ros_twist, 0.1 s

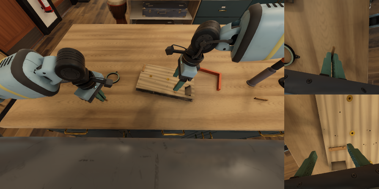R 497 -156 106, -1 13 -99, 99 -15 -3, 76. L 423 190 70, 3 -7 -100, -93 37 -6, 5. Base. Camera 200 1 479, 51 1 -86, 1 -100 0

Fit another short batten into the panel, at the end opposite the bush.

right_twist: {linear: {x: -0.058, y: 0.121, z: 0.165}, angular: {x: 0.81, y: -0.16, z: 0.54}}
right_gripper: {position: 0.076}
left_twist: {linear: {x: 0.022, y: -0.182, z: 0.124}, angular: {x: -0.51, y: -0.48, z: -1.06}}
left_gripper: {position: 0.000}
cmd_vel: {linear: {x: 0.000, y: 0.000}, angular: {z: 0.00}}
